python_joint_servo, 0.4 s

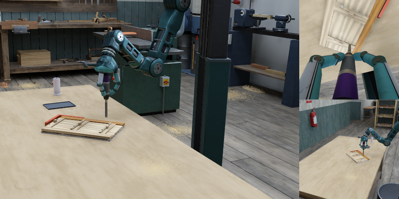R joints -30 19 113 18 -93 161, 436 246 169, 1 4 -100, -55 -83 -4, 23, tips 0 -20 151, 16 9 150, -17 10 150. Torso joints 687. Base. Camera 550 1946 593, -17 -95 -26, -99 17 3
arm.servo_j([-0.515, 0.328, 1.970, 0.318, -1.621, 2.803])
arm.gripper.move(0.023)
arm.move_thumb(0.000, -0.020, 0.151)
arm.move_index(0.016, 0.009, 0.150)
arm.move_middle(-0.017, 0.010, 0.150)
torso.move(0.687)
base.move(0.000, 0.000, 0.000)

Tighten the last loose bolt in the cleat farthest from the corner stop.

arm.servo_j([-0.549, 0.287, 2.016, 0.311, -1.624, 2.811])
arm.gripper.move(0.008)
arm.move_thumb(-0.001, 0.004, 0.137)
arm.move_index(-0.004, -0.003, 0.138)
arm.move_middle(0.004, -0.015, 0.132)
